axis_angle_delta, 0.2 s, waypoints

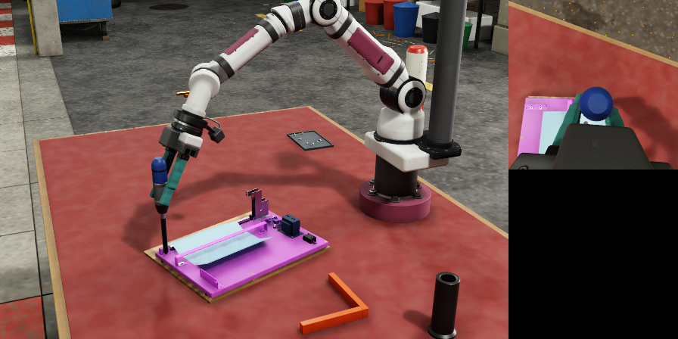R 580 56 916, 46 12 -88, 27 -96 0, 30. Camera 795 1218 1456, -31 -87 -38, -94 34 -2

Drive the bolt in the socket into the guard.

position: 0.0 0.0 -0.4; rotation: -0.87 0.50 -0.07 0.3; gripper: 0.0
